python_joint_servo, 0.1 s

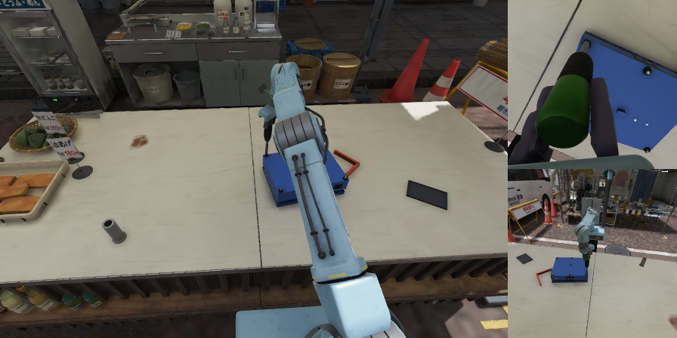R joints -11 66 -29 37 12 88 100, 795 66 259, 16 15 -98, 71 -70 0, 31. Torso joints 573. Base. Camera 19 180 802, 69 -4 -72, -6 -100 0
arm.servo_j([-0.187, 1.149, -0.505, 0.642, 0.206, 1.528, 1.754])
arm.gripper.move(0.031)
torso.move(0.573)
base.move(0.000, 0.000, 0.000)

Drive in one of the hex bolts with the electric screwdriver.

arm.servo_j([-0.191, 1.160, -0.514, 0.629, 0.200, 1.521, 1.768])
arm.gripper.move(0.000)
